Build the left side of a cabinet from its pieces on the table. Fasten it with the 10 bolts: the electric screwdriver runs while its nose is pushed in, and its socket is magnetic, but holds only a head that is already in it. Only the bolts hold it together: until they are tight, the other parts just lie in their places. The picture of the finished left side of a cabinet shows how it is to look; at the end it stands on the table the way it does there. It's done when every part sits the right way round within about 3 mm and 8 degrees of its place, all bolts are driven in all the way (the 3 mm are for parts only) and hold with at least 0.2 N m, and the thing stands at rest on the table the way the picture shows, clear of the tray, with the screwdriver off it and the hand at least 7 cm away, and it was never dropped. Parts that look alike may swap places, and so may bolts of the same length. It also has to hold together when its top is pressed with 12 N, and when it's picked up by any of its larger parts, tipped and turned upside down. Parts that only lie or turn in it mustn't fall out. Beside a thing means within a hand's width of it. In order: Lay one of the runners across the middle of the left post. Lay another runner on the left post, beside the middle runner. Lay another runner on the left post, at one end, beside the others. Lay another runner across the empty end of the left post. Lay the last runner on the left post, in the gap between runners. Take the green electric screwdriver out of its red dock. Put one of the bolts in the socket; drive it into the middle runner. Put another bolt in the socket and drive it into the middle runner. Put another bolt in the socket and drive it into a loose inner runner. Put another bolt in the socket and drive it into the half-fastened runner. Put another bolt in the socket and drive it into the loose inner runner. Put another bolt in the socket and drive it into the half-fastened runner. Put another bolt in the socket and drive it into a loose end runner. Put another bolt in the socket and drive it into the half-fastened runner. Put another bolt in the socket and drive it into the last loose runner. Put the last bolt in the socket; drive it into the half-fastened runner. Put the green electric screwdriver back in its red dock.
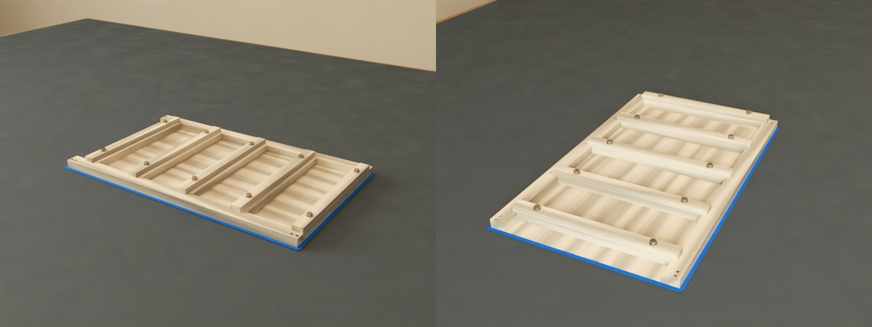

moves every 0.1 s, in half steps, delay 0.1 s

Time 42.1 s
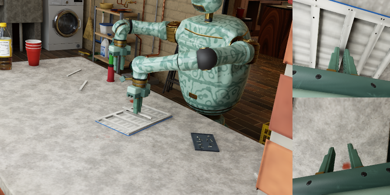C520 R477632723501600500580499560031e483585795 L504658633501600499562500579011e568582606

L502510500
L500508500
hold
L502502500
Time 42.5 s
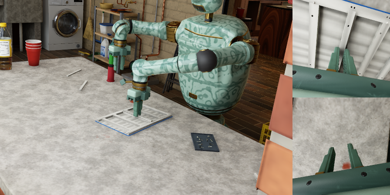C520 R477632723501600500580499560031e483585795 L505660633501600499562500578011e568583606

hold
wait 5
L502502500500500500514
L502502500500500500510
hold
